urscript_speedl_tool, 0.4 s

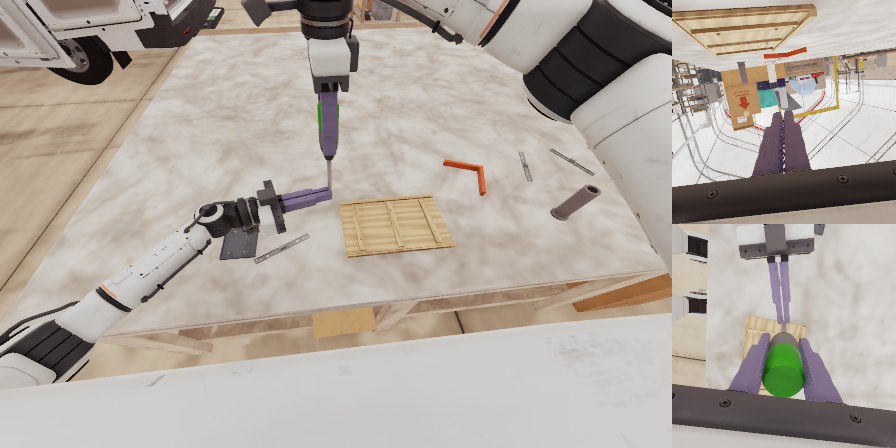R -16 267 380, -1 100 0, -14 0 99, 38. L -24 414 376, 93 8 37, -37 0 93, 3. Base. Camera 563, 0 82 57, 100 0 0

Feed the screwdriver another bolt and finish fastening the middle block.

speedl(in_tool([0.001, 0.000, -0.011, 0.00, 0.00, -0.01]), a=5) # right
rq_move(199) # right
speedl(in_tool([0.008, 0.001, -0.001, 0.00, 0.02, 0.00]), a=5) # left
rq_move(244) # left
set_base([0.000, 0.000, 0.000])
